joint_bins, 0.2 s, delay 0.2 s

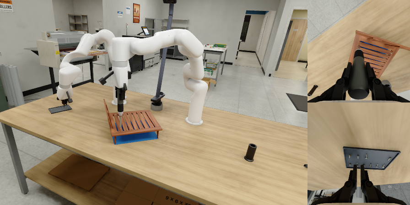R joints 82 -17 -115 138 -56 44 -59, 385 -601 66, -13 -32 -94, 94 -35 -1, 8. L joints 35 20 -1 80 0 80 3, 540 11 298, 1 0 -100, -50 -86 0, 32. Camera 1315 540 646, -85 -37 -38, -42 91 5

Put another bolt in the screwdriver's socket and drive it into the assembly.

131 124 124 128 121 127 134 26 128 128 128 129 128 128 128 0
